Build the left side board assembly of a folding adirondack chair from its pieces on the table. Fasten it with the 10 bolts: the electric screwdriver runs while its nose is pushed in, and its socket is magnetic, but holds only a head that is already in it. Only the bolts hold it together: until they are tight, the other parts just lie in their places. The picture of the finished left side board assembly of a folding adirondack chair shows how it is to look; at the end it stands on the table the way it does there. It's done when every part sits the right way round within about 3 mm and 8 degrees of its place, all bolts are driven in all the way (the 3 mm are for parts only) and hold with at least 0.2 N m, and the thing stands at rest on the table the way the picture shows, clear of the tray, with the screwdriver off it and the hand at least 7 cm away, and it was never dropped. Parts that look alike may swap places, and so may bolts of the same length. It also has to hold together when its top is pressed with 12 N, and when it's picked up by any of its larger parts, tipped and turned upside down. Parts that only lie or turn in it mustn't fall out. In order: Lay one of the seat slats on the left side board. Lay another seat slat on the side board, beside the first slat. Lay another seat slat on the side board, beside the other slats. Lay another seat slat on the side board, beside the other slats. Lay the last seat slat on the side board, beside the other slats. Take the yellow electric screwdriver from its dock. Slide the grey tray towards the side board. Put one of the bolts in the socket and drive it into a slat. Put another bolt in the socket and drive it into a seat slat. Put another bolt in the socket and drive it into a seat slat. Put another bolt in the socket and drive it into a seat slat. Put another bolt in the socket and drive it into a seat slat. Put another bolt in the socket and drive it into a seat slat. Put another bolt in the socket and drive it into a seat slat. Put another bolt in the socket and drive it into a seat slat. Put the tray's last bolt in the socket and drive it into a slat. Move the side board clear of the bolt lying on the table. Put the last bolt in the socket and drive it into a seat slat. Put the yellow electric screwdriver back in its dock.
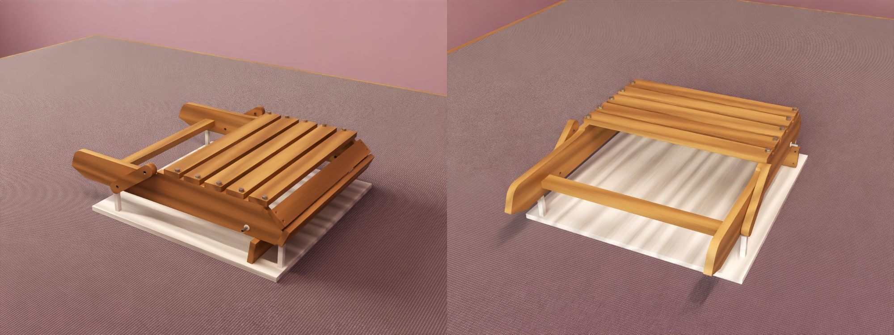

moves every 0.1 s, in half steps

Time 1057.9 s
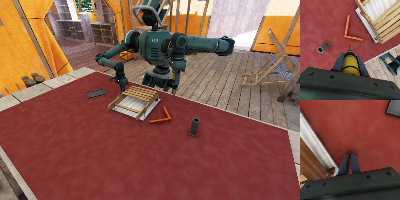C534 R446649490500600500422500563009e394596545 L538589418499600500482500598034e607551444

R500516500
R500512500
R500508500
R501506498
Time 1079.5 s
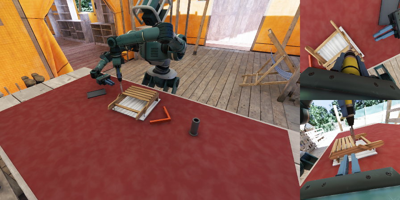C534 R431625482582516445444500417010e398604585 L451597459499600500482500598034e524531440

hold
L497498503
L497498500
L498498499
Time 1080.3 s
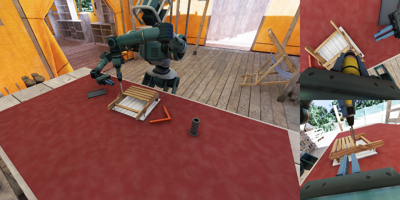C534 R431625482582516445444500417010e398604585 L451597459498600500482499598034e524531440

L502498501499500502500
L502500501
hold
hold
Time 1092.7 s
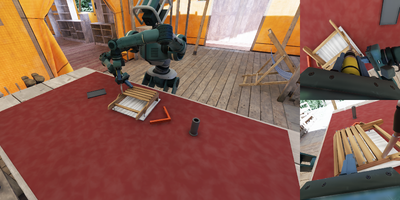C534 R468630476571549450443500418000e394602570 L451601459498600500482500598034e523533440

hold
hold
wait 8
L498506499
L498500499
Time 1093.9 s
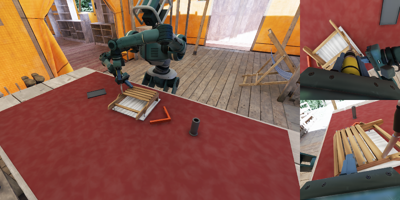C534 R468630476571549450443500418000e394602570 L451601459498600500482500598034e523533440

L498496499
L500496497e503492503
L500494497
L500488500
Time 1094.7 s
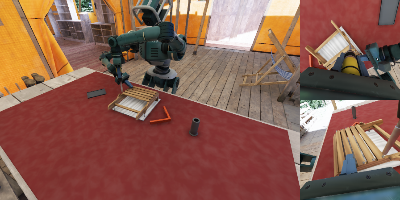C534 R468630476572549451443500418000e394602570 L452596459498600500482500598034e525530440

R496498505 L535478474
R492486506 L555482460
R481472513502500501540 L571486450
R464460524 L580488442
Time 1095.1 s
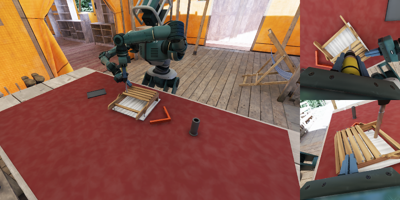C534 R465626478571551451443501418006e393600571 L464593450497600500482500598034e536529436

R447456534500500503500 L585488441e589500481
R435454539504500508500 L587490438
R424456540510500516500 L590494437
R414458537518498526500 L590496437
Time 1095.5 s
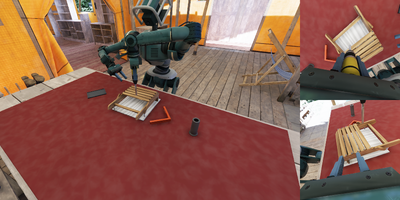C534 R451616487566559453443500418040e390589582 L482592437497600500482500598034e556531432

R404458536526500535500 L590496437e589516500
R399456535531500544500 L589494439
R399456532532500548500 L586492442
R399454529534500547500 L586492442
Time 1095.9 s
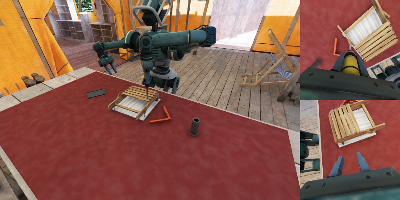C534 R430607494544584469443500418040e388579582 L501590424497600500482500598034e575535432

R397454528534500547500 L589492439e574522515
R396452530534500550500 L592492439
R402454529531500547500 L590490440
R410460526528500542500e493460465 L587490440
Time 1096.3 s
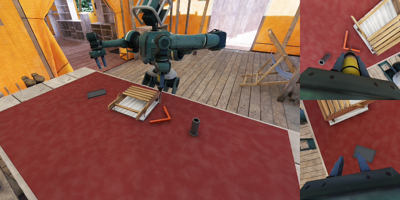C534 R410597501515598490443500418040e385573574 L520589411497600500482500598034e590541436

R429470519522500532500e497458476 L586490442e547522519
R450478513516500524500 L589492442
R474488506510500513500e499478492 L590492440
R489498504505500507500 L592498439
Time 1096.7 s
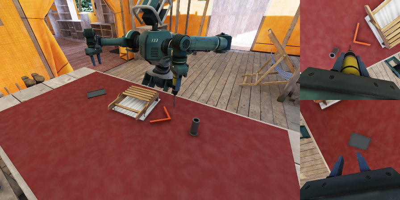C534 R401593503501600500443500418040e385566571 L539588398498600500482500598034e600546440

L589494439
L588494443
L584492448
L574496453
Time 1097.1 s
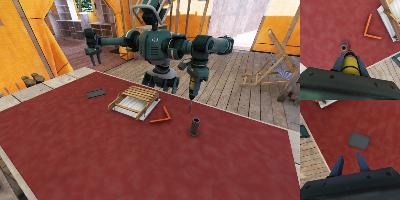C534 R401593503500600500443500418040e385566571 L557587386498600500482500598034e605549442

L558502460
L536506473
L519506484
L506506492
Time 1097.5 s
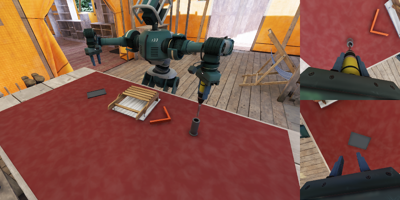C534 R401593503500600500443500418040e385566571 L564589381498600499482500598034e605550442

L501504498
hold
L499498502
hold
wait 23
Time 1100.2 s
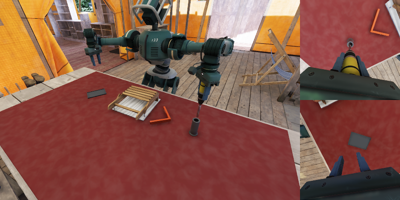C534 R401593503500600500443500418040e385566570 L564589381498600499482500598034e605551442

L500502500
L500506500
L498510499
L497514500
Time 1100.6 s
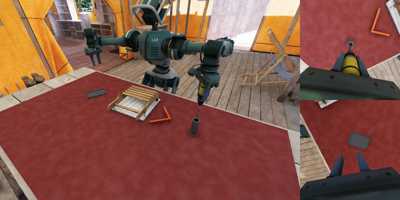C534 R401593503500600500443500418040e385566570 L563591381498600499482500598034e605551442

L499520502
L499524502
L500528503502498501500
L500532503
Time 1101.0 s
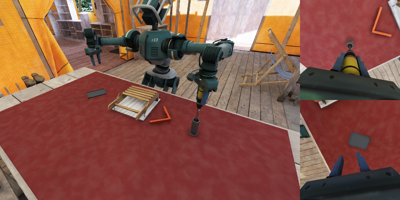C534 R401593503500600500443500418040e385566570 L563597381498600500481500598034e606553442

L500536500500500500500
L500542500
L500544500
L501544498
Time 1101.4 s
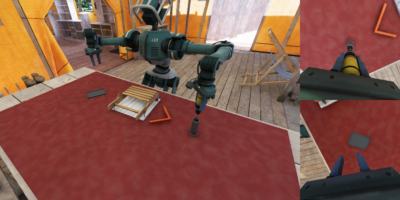C534 R401593503500600500443500418040e385566570 L563606381498600500482500598034e607555443

L501542498
L500540500
L499532502
L499526502
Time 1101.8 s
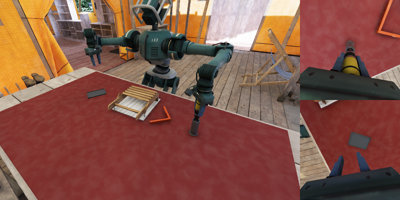C534 R401593503500600500443500418040e385566570 L563614381498600500481500598034e607557443

L502520501
L500518500
L500514500
L499510502
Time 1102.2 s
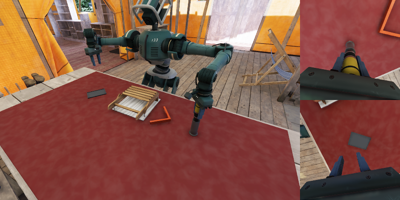C534 R401593503500600500443500418040e385566570 L563618381498600500481500598034e607558442

L500506500
L500504500
hold
hold
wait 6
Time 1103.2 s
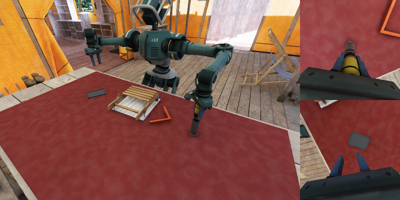C534 R401593503500600500443500418040e385566570 L564619381498600500481500598034e607558442

L500500500500500500528
hold
hold
hold
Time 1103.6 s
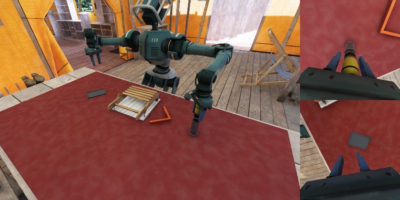C534 R401593503500600500443500418040e385566571 L563619381498600500482500598059e607558442

hold
hold
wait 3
L499494502
L499486502
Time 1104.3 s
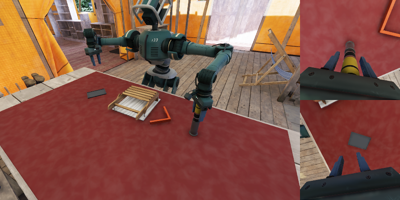C534 R401593503500600500443500418040e385566570 L563618381498600500481500598062e607558442

L499472502
L497458500
L497444500
L498434499e497480500
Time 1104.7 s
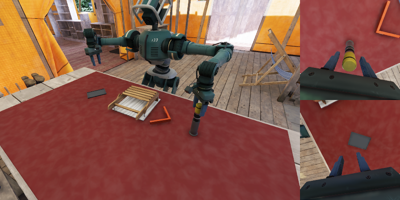C534 R401593503500600500443500418040e385566570 L563609381498600500481500598062e607557443

L500430500
L500430500
L501438498
L501446498
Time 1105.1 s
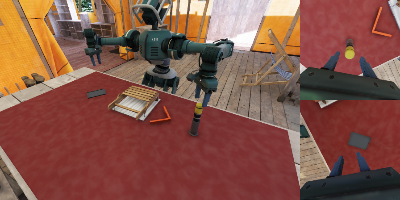C534 R401593503500600500443500418040e385565571 L563595381498600500481500598062e606553442

L500462500
L500476500
L500488500
hold
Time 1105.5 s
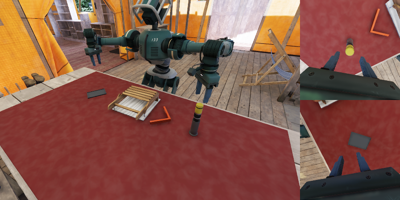C534 R401593503500600500443500418040e385565571 L563590381498600500482500598062e605551442

hold
hold
hold
hold
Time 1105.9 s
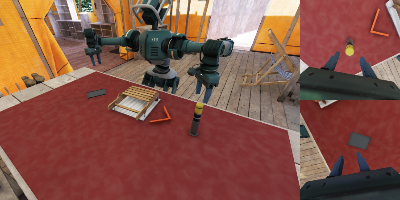C534 R401593503500600500443500418040e385565571 L563590381498600500481500598062e605551442

hold
hold
hold
hold
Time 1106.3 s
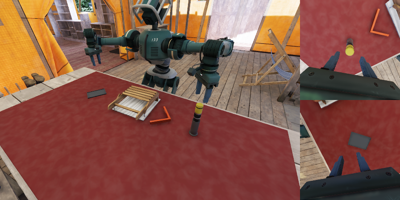C534 R401593503500600500443500418040e385565571 L563590381498600500481500598062e605551442

done
